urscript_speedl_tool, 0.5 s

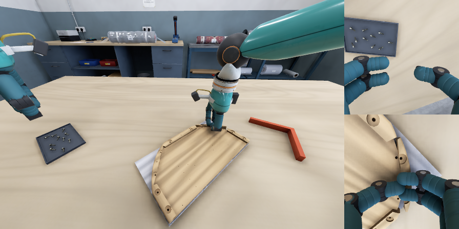R 140 273 303, 0 100 5, 10 -5 99, 0, tips 0 -5 128, 12 3 130, -12 3 130. L -296 142 200, 0 100 0, 82 0 -58, 30, tips 0 24 130, 12 -23 131, -12 -23 131. Base. Head 3 36. Camera 292, 0 59 81, 100 0 0

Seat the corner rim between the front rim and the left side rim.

speedl(in_tool([0.000, 0.000, 0.000, 0.00, 0.00, 0.00]), a=5) # right
rq_move(255) # right
set_thumb([0.000, 0.000, 0.000]) # right
set_index([0.000, 0.000, 0.000]) # right
set_middle([0.000, 0.000, 0.000]) # right
speedl(in_tool([0.000, 0.000, 0.000, 0.00, 0.00, 0.00]), a=5) # left
rq_move(194) # left
set_thumb([0.000, 0.000, 0.000]) # left
set_index([0.000, 0.000, 0.000]) # left
set_middle([0.000, 0.000, 0.000]) # left
set_base([0.000, 0.000, 0.000])
set_head([0.00, 0.00])
